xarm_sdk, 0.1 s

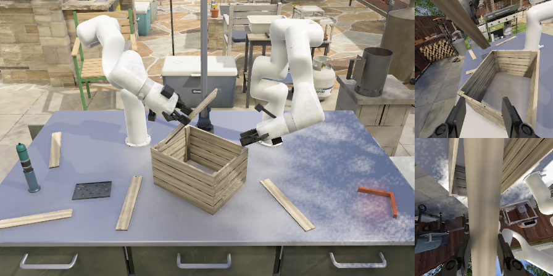R 469 -67 372, 1 80 -61, -96 17 21, 42. L 468 156 274, 0 -92 -40, -95 12 -27, 58. Camera 1581 5 976, -85 1 -53, 1 100 0
right.set_servo_cartesian([468.6, -66.8, 371.5, 160.8, 50.1, -115.1])
right.set_gripper_position(397)
left.set_servo_cartesian([467.9, 156.0, 273.6, -145.4, -61.2, -128.1])
left.set_gripper_position(551)

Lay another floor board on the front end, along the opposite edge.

right.set_servo_cartesian([471.8, -72.3, 333.9, 164.0, 35.2, -116.9])
right.set_gripper_position(315)
left.set_servo_cartesian([478.1, 189.5, 236.3, -148.8, -46.7, -130.0])
